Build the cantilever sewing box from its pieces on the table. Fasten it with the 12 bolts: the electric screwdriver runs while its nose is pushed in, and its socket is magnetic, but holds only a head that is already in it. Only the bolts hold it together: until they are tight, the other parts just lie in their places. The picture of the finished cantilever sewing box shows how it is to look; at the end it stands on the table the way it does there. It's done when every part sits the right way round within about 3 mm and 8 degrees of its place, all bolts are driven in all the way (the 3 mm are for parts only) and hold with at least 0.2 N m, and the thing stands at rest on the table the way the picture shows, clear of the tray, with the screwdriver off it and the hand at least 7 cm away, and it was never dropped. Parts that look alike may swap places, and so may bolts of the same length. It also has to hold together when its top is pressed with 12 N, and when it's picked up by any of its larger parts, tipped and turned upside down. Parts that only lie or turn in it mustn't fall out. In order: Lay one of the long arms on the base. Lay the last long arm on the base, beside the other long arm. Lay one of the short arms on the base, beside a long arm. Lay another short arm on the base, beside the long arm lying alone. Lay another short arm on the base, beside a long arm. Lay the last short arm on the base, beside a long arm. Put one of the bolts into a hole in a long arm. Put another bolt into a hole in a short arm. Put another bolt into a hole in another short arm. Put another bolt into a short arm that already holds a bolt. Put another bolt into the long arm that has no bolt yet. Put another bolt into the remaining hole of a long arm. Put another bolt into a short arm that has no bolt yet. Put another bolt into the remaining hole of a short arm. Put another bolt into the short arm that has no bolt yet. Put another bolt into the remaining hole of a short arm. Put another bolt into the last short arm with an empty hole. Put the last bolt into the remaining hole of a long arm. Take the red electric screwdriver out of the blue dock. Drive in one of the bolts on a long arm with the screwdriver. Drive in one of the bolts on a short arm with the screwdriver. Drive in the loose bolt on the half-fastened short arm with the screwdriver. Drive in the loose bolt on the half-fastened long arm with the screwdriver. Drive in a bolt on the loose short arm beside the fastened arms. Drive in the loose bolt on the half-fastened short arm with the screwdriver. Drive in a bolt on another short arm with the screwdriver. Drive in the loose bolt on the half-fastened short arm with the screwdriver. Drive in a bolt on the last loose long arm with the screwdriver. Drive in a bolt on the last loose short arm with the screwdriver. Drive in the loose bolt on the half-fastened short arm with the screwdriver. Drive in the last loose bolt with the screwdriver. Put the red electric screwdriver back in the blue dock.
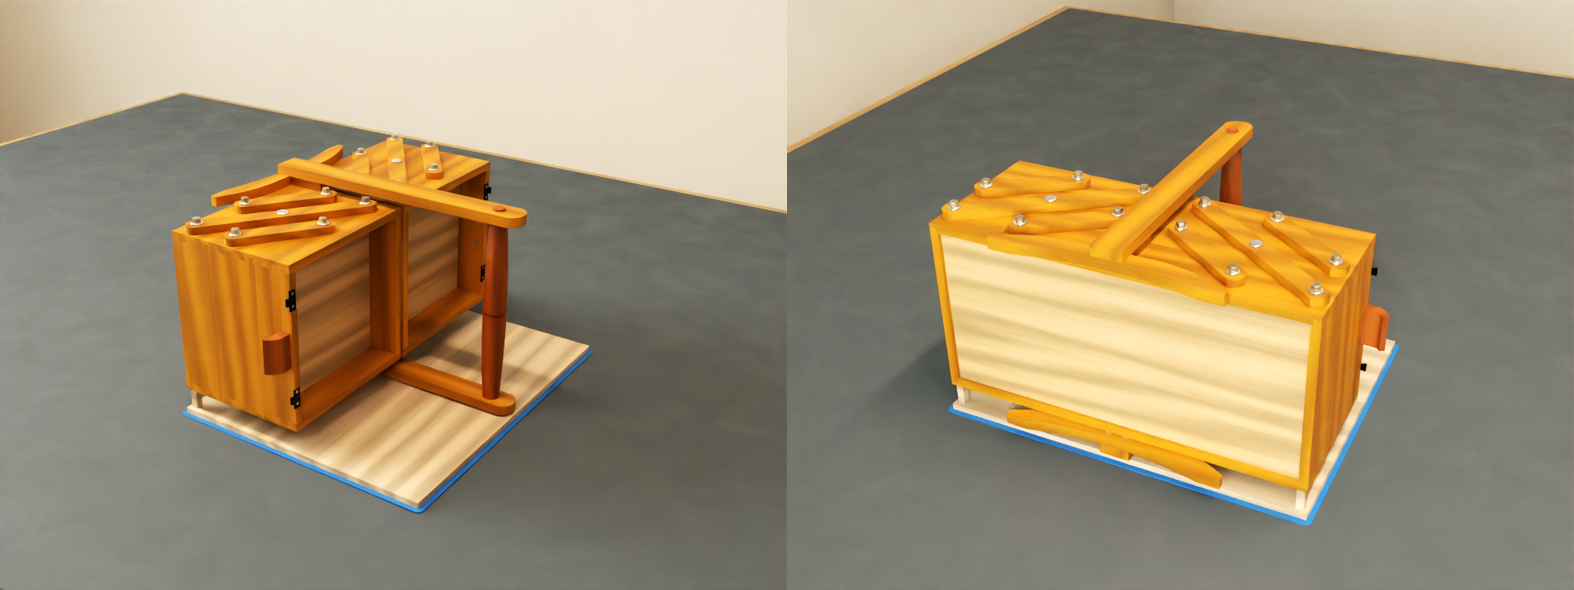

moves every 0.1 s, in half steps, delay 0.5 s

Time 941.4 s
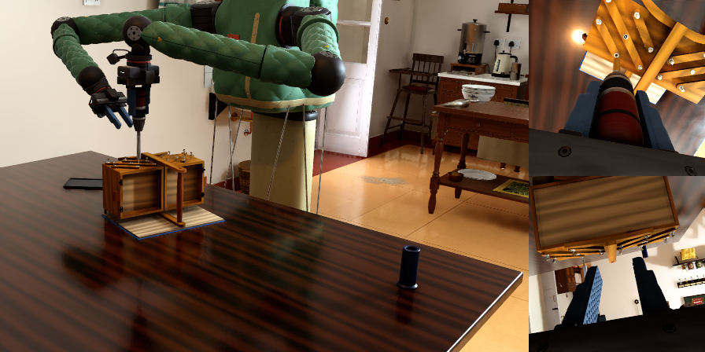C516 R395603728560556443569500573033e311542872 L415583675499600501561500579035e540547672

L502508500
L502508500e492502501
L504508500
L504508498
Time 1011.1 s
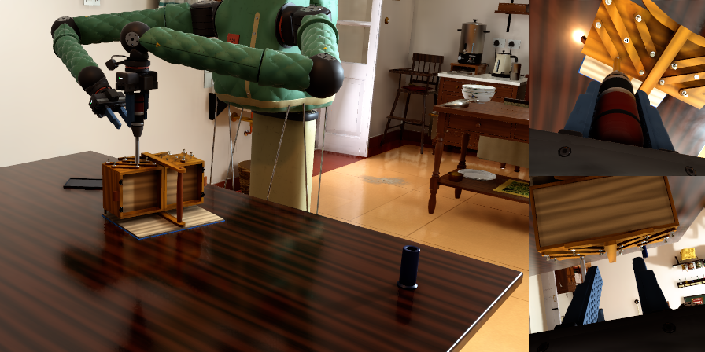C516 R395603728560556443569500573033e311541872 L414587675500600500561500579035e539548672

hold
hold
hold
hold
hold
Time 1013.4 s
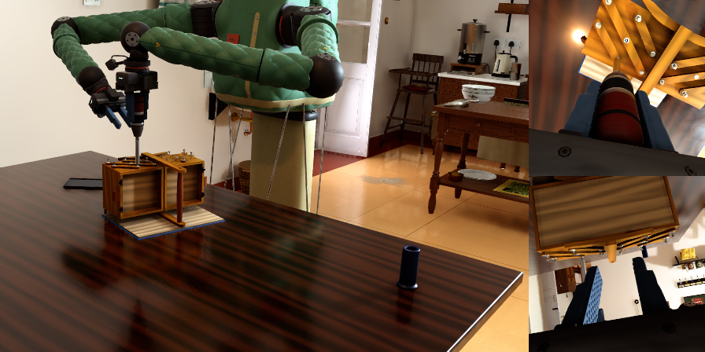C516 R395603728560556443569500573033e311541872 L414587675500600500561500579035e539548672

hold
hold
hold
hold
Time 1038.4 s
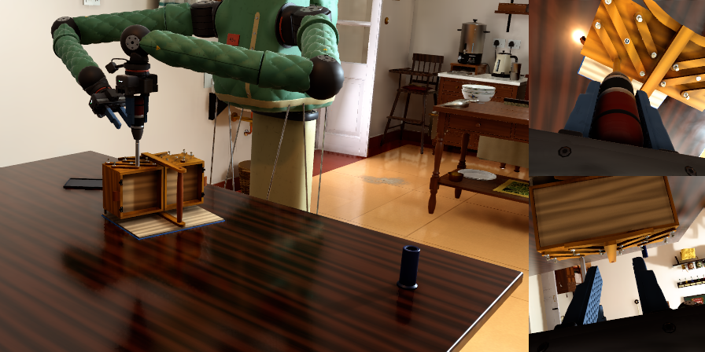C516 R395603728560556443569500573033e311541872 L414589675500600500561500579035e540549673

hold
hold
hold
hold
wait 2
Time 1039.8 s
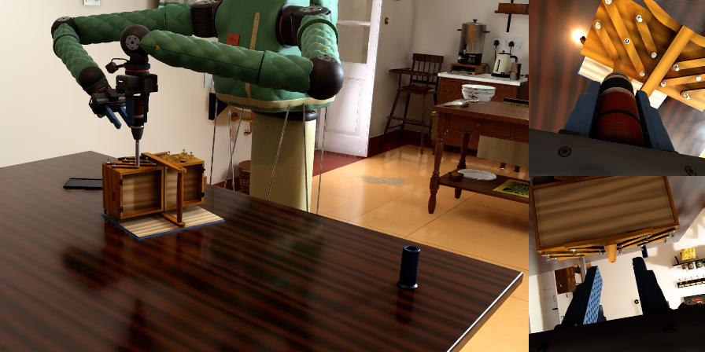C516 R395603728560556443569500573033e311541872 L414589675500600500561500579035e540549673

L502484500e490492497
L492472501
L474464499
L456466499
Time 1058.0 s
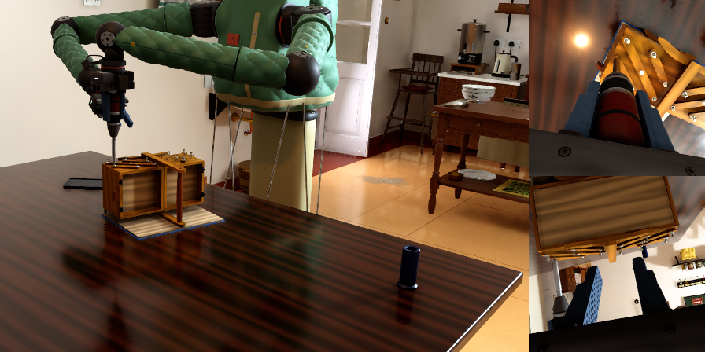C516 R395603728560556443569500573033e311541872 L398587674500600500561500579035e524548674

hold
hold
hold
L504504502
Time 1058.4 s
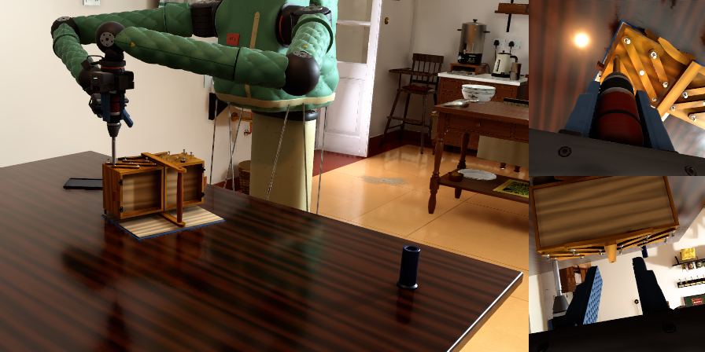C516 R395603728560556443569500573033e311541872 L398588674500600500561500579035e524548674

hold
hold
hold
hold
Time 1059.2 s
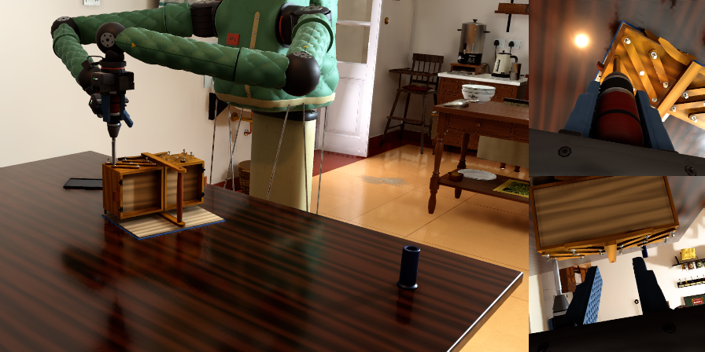C516 R395603728560556443569500573033e311541872 L398588674499600500561500579035e524548674

L504504500
hold
hold
hold
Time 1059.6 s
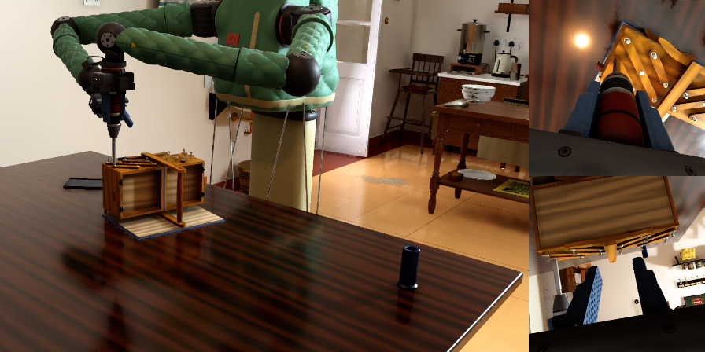C516 R395603728560556443569500573033e311541872 L398588674499600500561500579035e524548674

hold
hold
L504504502
hold
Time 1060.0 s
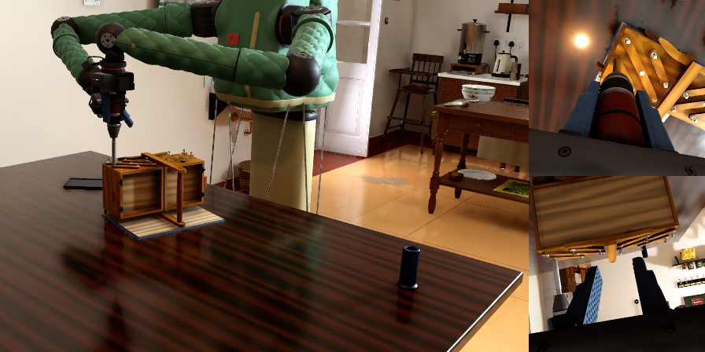C516 R395603728560556443569500573033e311541872 L398588674499600500561500579035e524548674

L502504500
L502504500
L504504502
L504504502
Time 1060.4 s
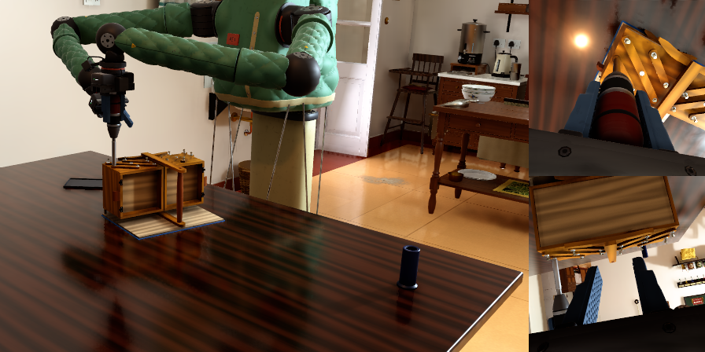C516 R395603728560556443569500573033e311541872 L398588674499600500561500579035e524548674

hold
L504504500
hold
hold
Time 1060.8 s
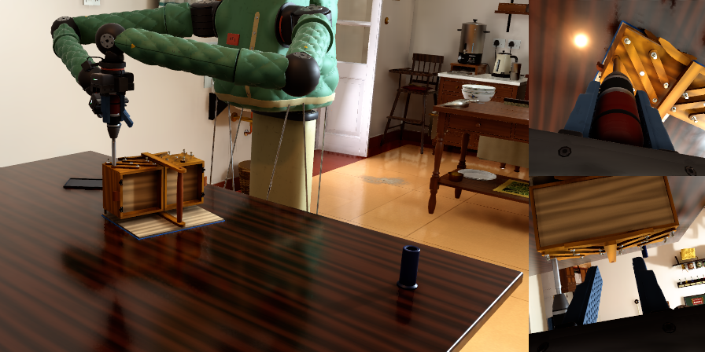C516 R395603728560556443569500573033e311541872 L398589674500600501561500579035e524548674

hold
hold
hold
hold
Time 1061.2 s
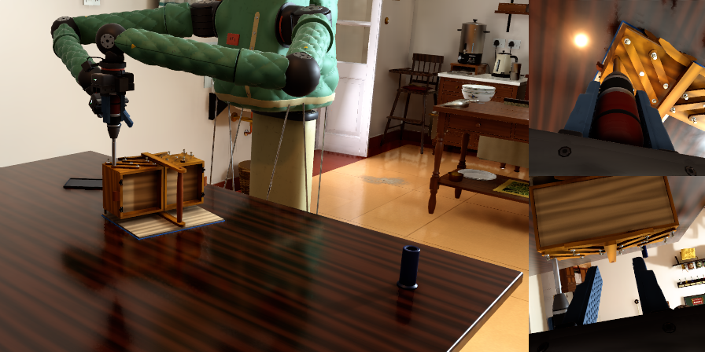C516 R395603728560556443569500573033e311541872 L398589674499600500560500580035e524548674

hold
hold
hold
hold
hold
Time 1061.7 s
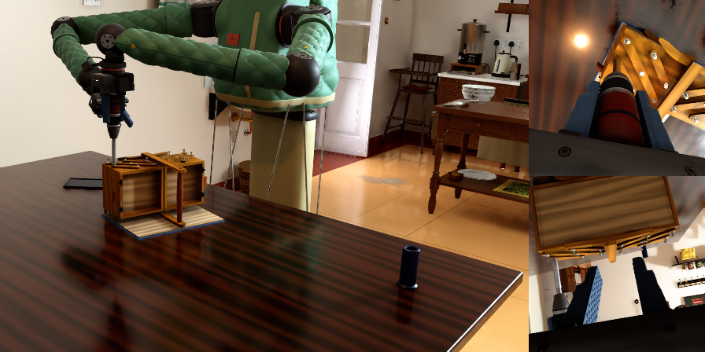C516 R395603728560556443569500573033e311541872 L398589674499600501561500579035e524548674

hold
hold
hold
hold
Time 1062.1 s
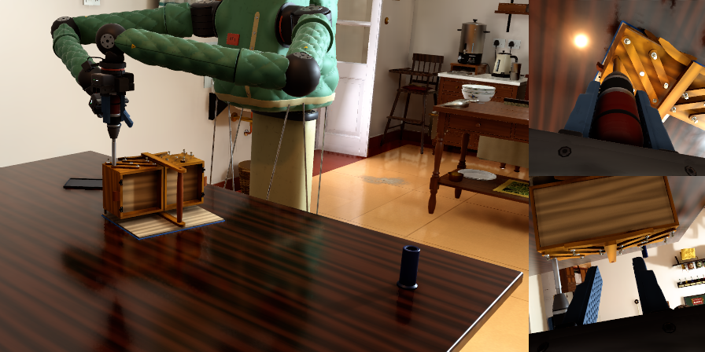C516 R395603728560556443569500573033e311541872 L398589674499600501561500579035e524548674

hold
hold
hold
hold
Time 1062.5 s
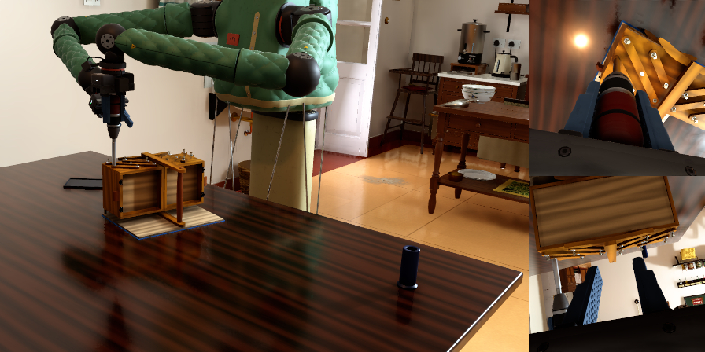C516 R395603728560556443569500573033e311541872 L398589674499600501561500579035e524548674

hold
hold
hold
hold
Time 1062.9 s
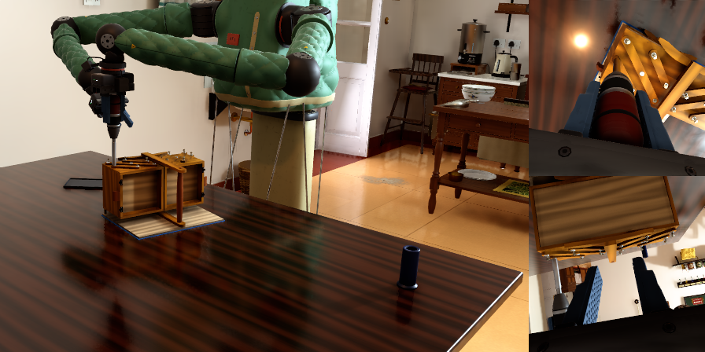C516 R395603728560556443569500573033e311541872 L398589674499600501561500579035e524548674

hold
hold
hold
hold
hold
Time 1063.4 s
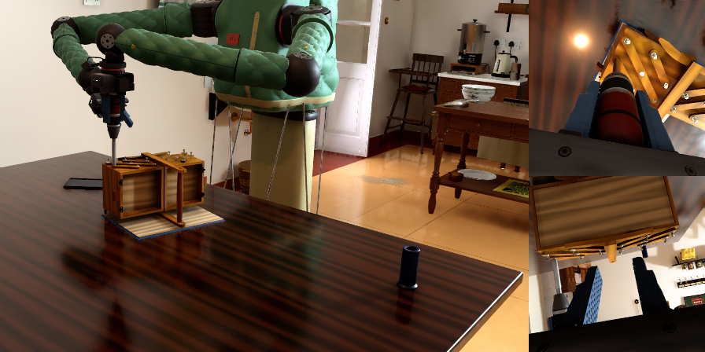C516 R395603728560556443569500573033e311541872 L398589674499600501561500579035e524548674

hold
hold
hold
hold
hold
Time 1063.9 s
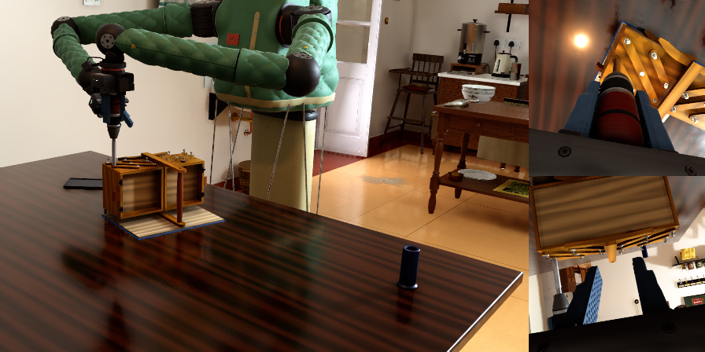C516 R395603728560556443569500573033e311541872 L398589674499600501561500579035e524548674

hold
hold
hold
hold
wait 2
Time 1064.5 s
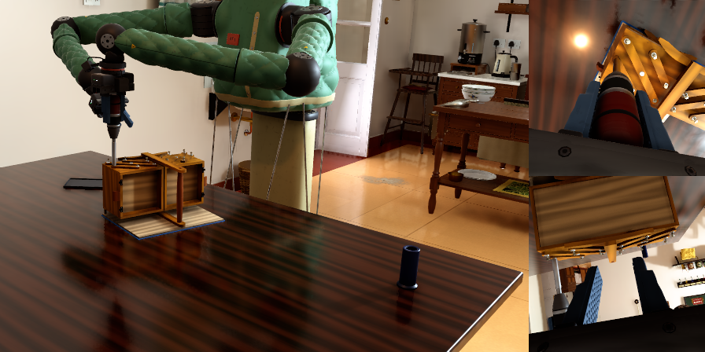C516 R395603728560556443569500573033e311541872 L398589674499600501561500579035e524548674

hold
hold
hold
hold
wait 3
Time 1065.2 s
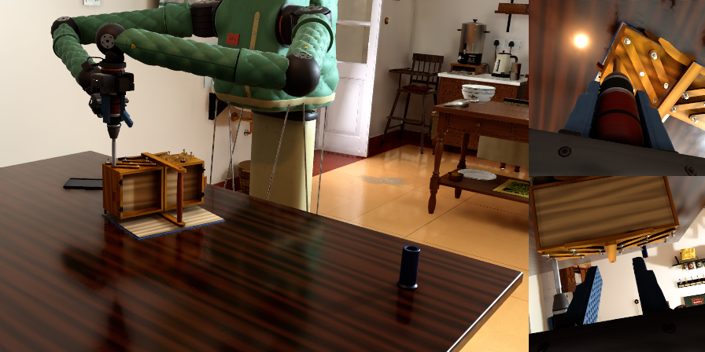C516 R395603728560556443569500573033e311541872 L398589674499600501561500579035e524548674

hold
hold
hold
hold
hold
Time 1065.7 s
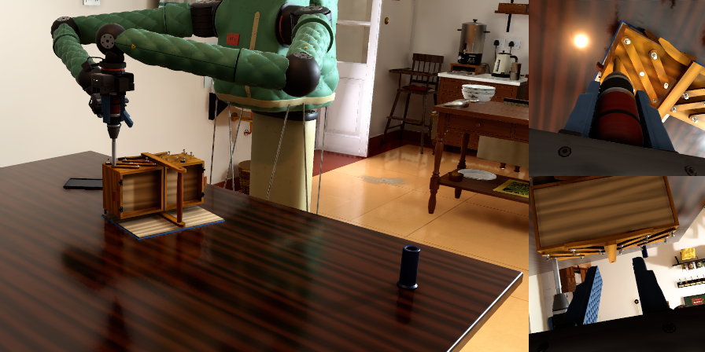C516 R395603728560556443569500573033e311541872 L398589674499600501561500579035e524548674

hold
hold
hold
hold
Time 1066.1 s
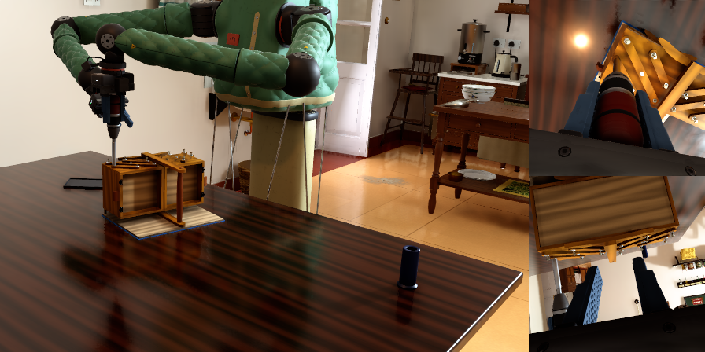C516 R395603728560556443569500573033e311541872 L398589674499600501561500579035e524548674

hold
hold
hold
hold
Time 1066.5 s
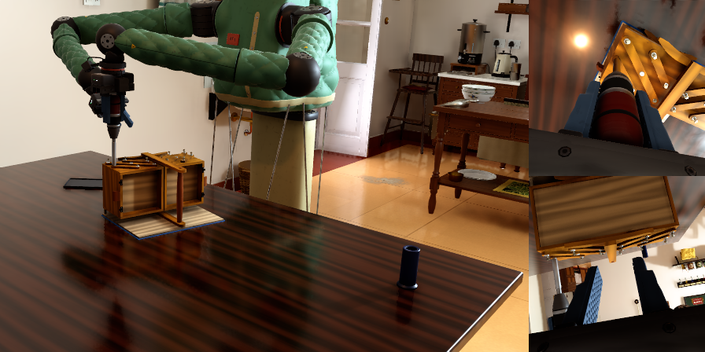C516 R395603728560556443569500573033e311541872 L398589674499600501561500579035e524548674

hold
hold
hold
hold
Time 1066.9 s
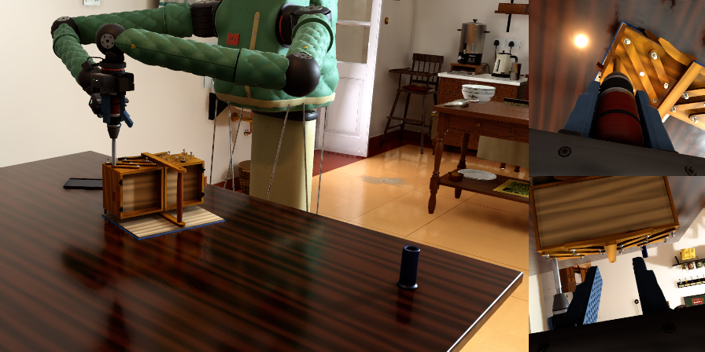C516 R395603728560556443569500573033e311541872 L398589674499600501561500579035e524548674

hold
hold
hold
hold
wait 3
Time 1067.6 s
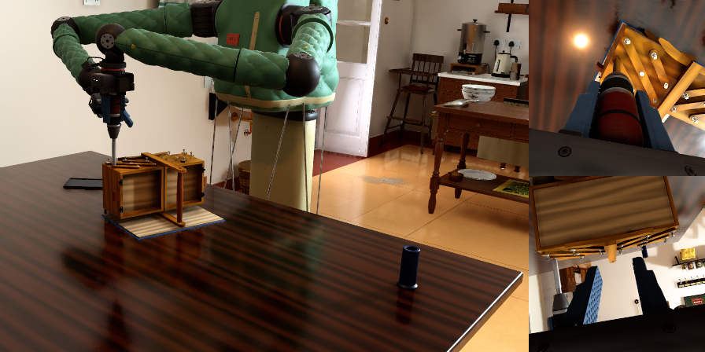C516 R395603728560556443569500573033e311541872 L398589674499600501561500579035e524548674

hold
hold
hold
hold
hold
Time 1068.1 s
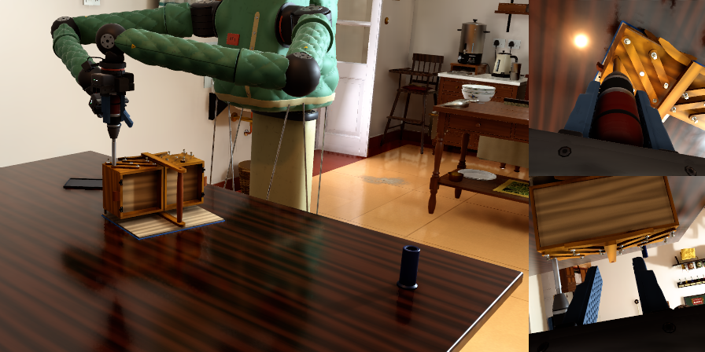C516 R395603728560556443569500573033e311541872 L398589674499600501561500579035e524548674

hold
hold
hold
hold
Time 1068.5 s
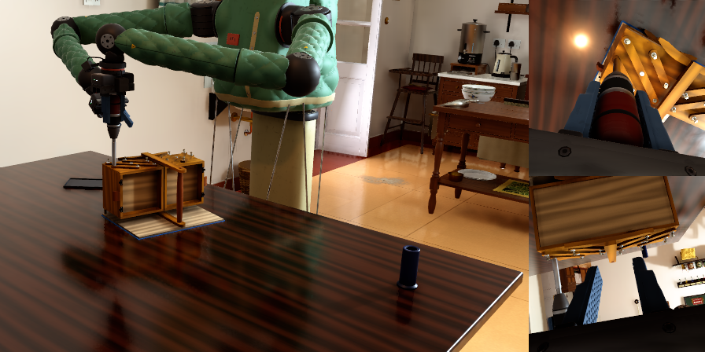C516 R395603728560556443569500573033e311541872 L398589674499600501561500579035e524548674

hold
hold
hold
hold
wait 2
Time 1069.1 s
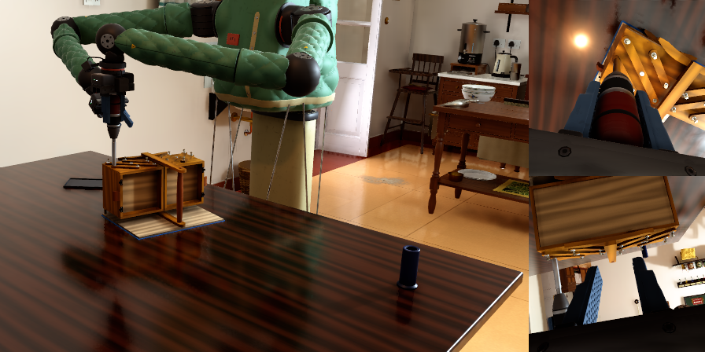C516 R395603728560556443569500573033e311541872 L398589674499600501561500579035e524548674

hold
hold
hold
hold
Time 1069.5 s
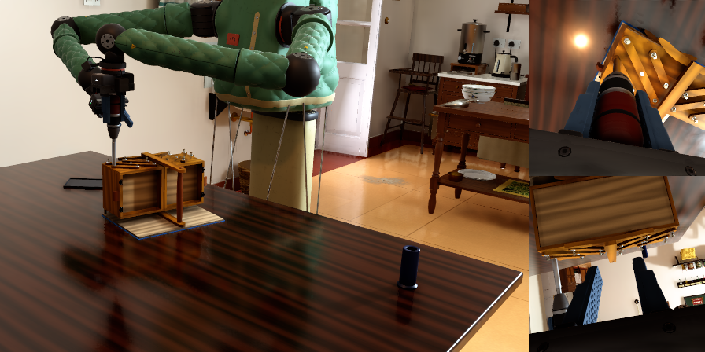C516 R395603728560556443569500573033e311541872 L398589674499600501561500579035e524548674

hold
hold
hold
hold
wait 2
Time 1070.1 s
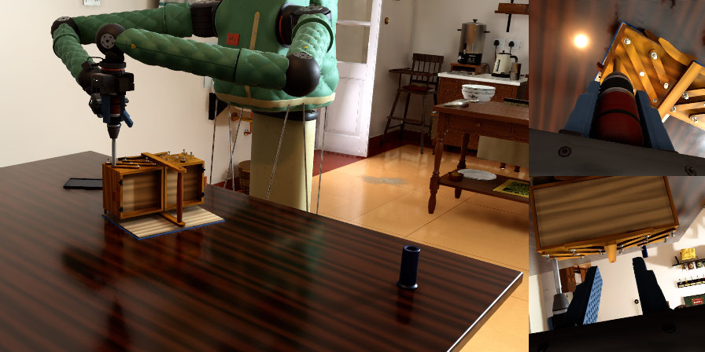C516 R395603728560556443569500573033e311541872 L398589674499600501561500579035e524548674

hold
hold
hold
hold
hold
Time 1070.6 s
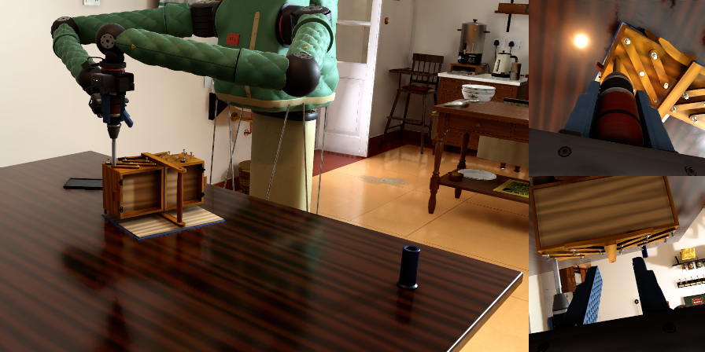C516 R395603728560556443569500573033e311541872 L398589674499600501561500579035e524548674

hold
hold
hold
hold
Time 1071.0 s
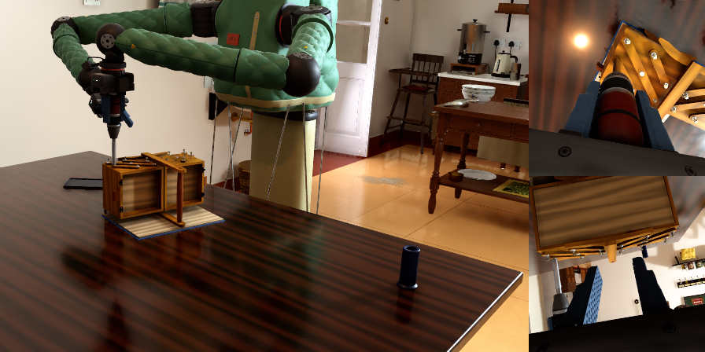C516 R395603728560556443569500573033e311541872 L398589674499600501561500579035e524548674

hold
hold
hold
hold
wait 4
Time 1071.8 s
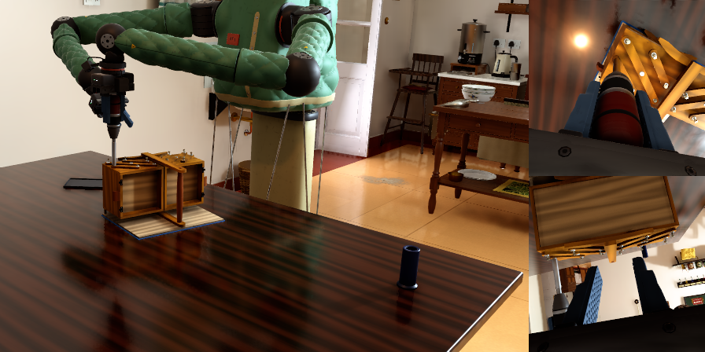C516 R395603728560556443569500573033e311541872 L398589674499600501561500579035e524548674

hold
hold
hold
hold
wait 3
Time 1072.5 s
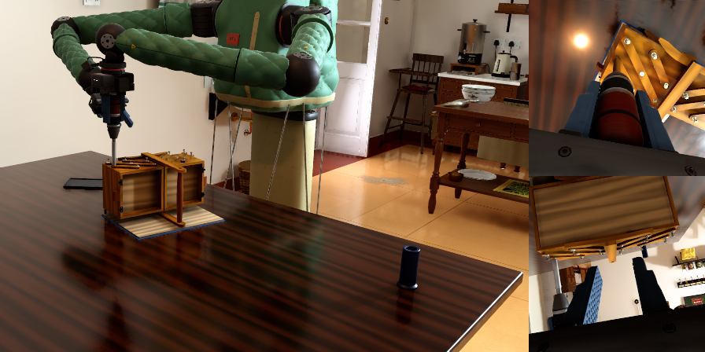C516 R395603728560556443569500573033e311541872 L398589674499600501561500579035e524548674

hold
hold
hold
hold
hold
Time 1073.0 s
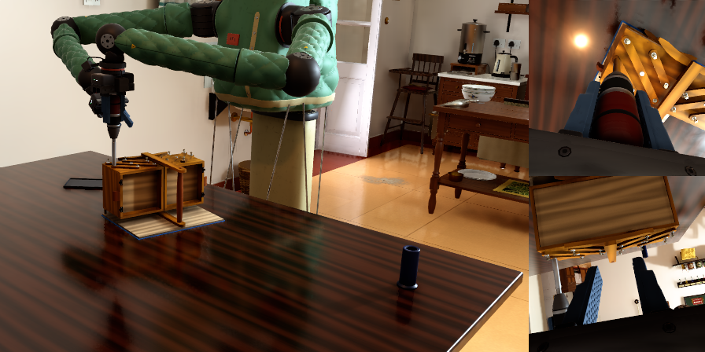C516 R395603728560556443569500573033e311541872 L398589674499600501561500579035e524548674

hold
hold
hold
hold
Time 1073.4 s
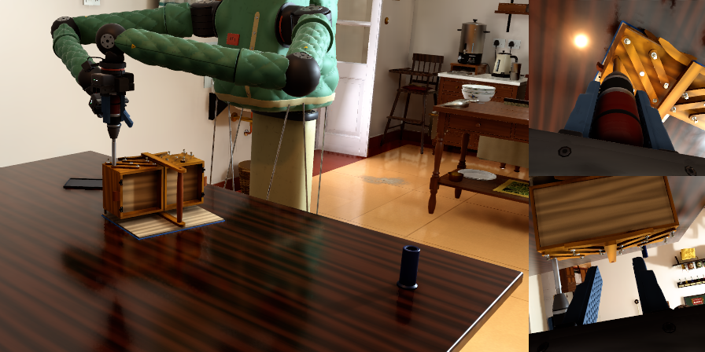C516 R395603728560556443569500573033e311541872 L398589674499600501561500579035e524548674

hold
hold
hold
hold
hold
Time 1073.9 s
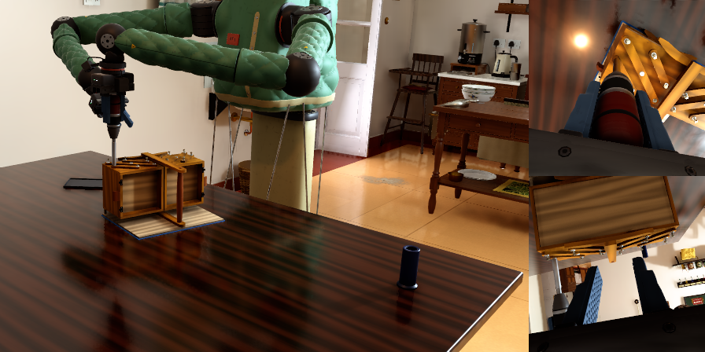C516 R395603728560556443569500573033e311541872 L398589674499600501561500579035e524548674

hold
hold
hold
hold
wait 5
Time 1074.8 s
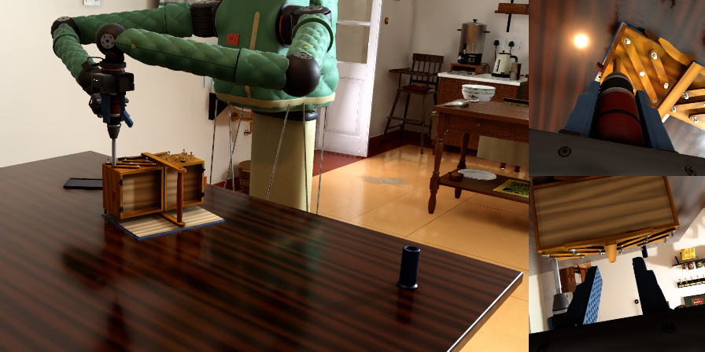C516 R395603728560556443569500573033e311541872 L398589674499600501561500579035e524548674

hold
hold
hold
hold
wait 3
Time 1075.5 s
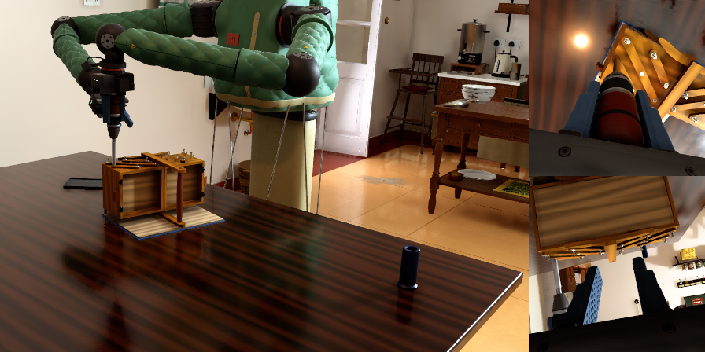C516 R395603728560556443569500573033e311541872 L398589674499600501561500579035e524548674

hold
hold
hold
hold
hold
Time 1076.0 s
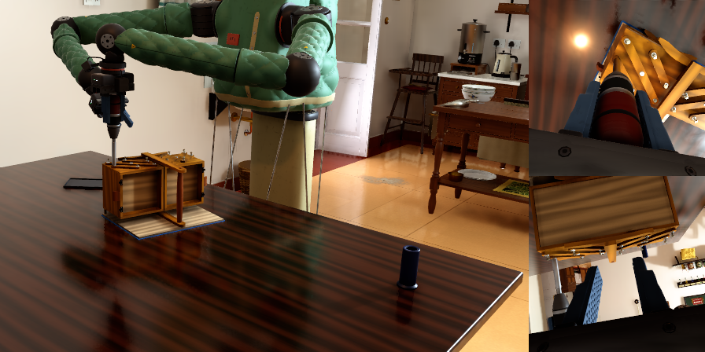C516 R395603728560556443569500573033e311541872 L398589674499600501561500579035e524548674

hold
hold
hold
hold
hold
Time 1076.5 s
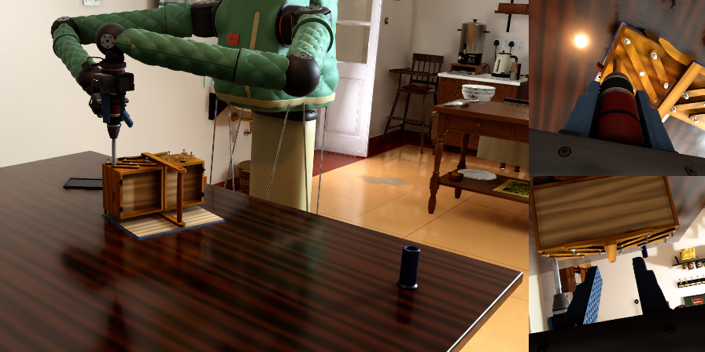C516 R395603728560556443569500573033e311541872 L398589674499600501561500579035e524548674

hold
hold
hold
hold
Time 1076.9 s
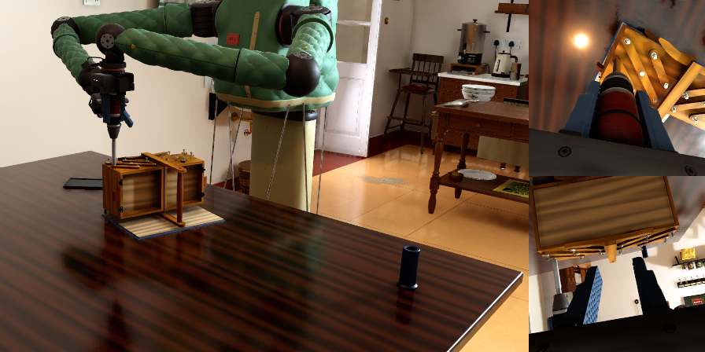C516 R395603728560556443569500573033e311541872 L398589674499600501561500579035e524548674

hold
hold
hold
hold
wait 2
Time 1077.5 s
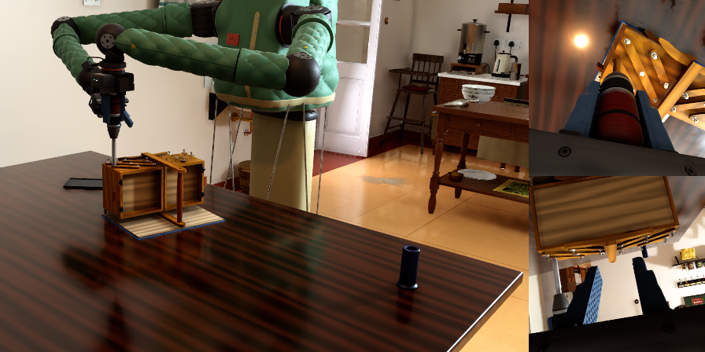C516 R395603728560556443569500573033e311541872 L398589674499600501561500579035e524548674

hold
hold
hold
hold
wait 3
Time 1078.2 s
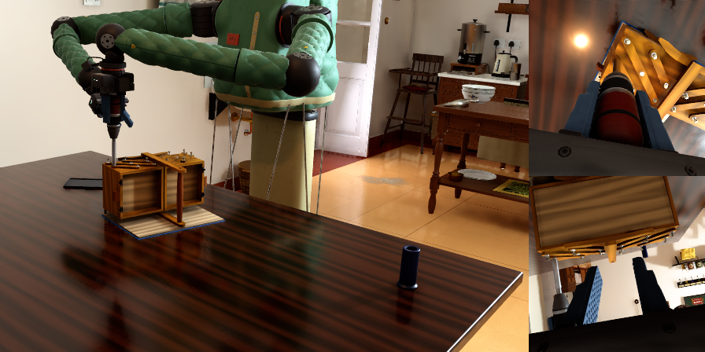C516 R395603728560556443569500573033e311541872 L398589674499600501561500579035e524548674

hold
hold
hold
hold
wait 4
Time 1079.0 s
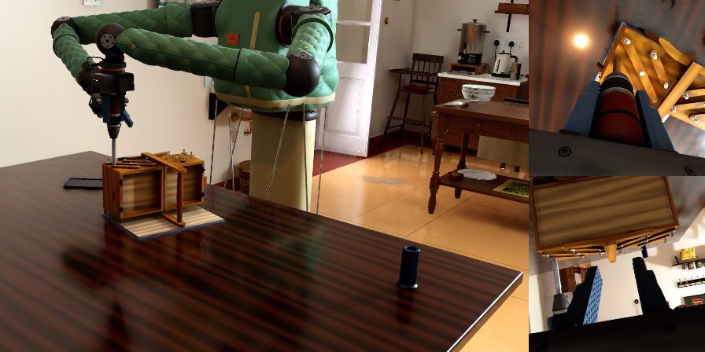C516 R395603728560556443569500573033e311541872 L398589674499600501561500579035e524548674

hold
hold
hold
hold
hold
